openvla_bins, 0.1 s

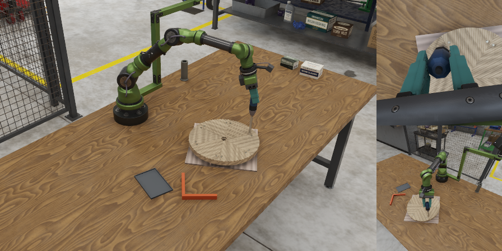R 283 -117 1680, 29 80 53, -10 57 -81, 31. Camera 1079, 2 -82 -57

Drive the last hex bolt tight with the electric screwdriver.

128 128 128 128 128 128 0
